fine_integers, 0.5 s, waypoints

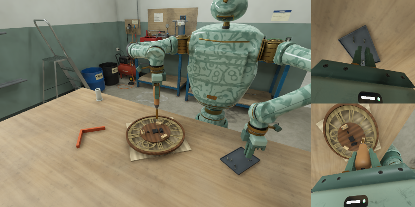R 456 -215 216, 0 0 -100, -84 -54 0, 34. L 462 241 42, 1 0 -100, 93 36 1, 12. Base. Camera 1099 160 578, -75 -45 -49, -51 86 -1
45637,-21542,21611,27514,-15095,-32,3407,46183,24091,4224,17697,25890,89,1171,0,0,0

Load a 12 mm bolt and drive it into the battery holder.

45485,-21658,20933,27517,-15097,-34,2428,46170,24096,4229,17698,25888,91,1171,1,6,0
